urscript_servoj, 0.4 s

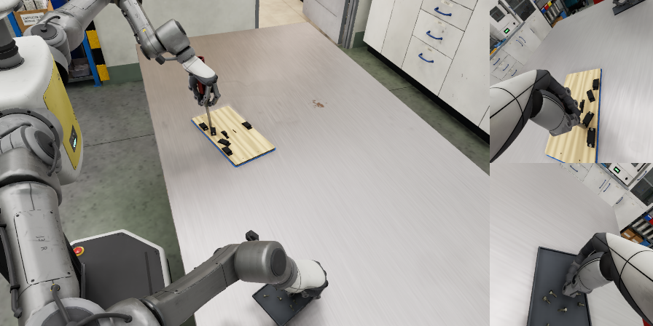R joints 23 87 -49 114 44 -40 59, 578 -486 6, 0 4 -100, 100 -5 0, 0, tips 19 45 122, 20 57 123, 7 48 70, -11 46 62. L joints 81 81 -91 142 55 -45 55, 506 179 131, -4 1 -100, -77 64 3, 3, tips 17 -40 133, 24 -48 130, 7 -70 136, -11 -46 60. Torso joints 611. Base. Camera 327 -848 794, 22 70 -67, 95 -30 0
servoj([0.4062, 1.5131, -0.8481, 1.9851, 0.7708, -0.6937, 1.0286]) # right
rq_move(255) # right
set_thumb([0.019, 0.045, 0.122]) # right
set_index([0.020, 0.057, 0.123]) # right
set_middle([0.007, 0.048, 0.070]) # right
set_ring([-0.011, 0.046, 0.062]) # right
servoj([1.4121, 1.4062, -1.5935, 2.4822, 0.9515, -0.7894, 0.9580]) # left
rq_move(247) # left
set_thumb([0.017, -0.040, 0.133]) # left
set_index([0.024, -0.048, 0.130]) # left
set_middle([0.007, -0.070, 0.136]) # left
set_ring([-0.011, -0.046, 0.060]) # left
set_torso([0.611])
set_base([0.000, 0.000, 0.0000])

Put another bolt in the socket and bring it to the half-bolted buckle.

servoj([0.4033, 1.5106, -0.8485, 1.9835, 0.7664, -0.6921, 1.0302]) # right
set_thumb([0.017, 0.049, 0.120]) # right
set_index([0.020, 0.053, 0.121]) # right
servoj([1.4162, 1.3989, -1.5930, 2.4762, 0.9590, -0.7950, 0.9542]) # left
rq_move(255) # left
set_thumb([0.017, -0.079, 0.113]) # left
set_index([0.021, -0.039, 0.125]) # left
set_middle([0.005, -0.040, 0.119]) # left
set_ring([-0.011, -0.046, 0.061]) # left
set_base([0.000, 0.000, -0.0002])
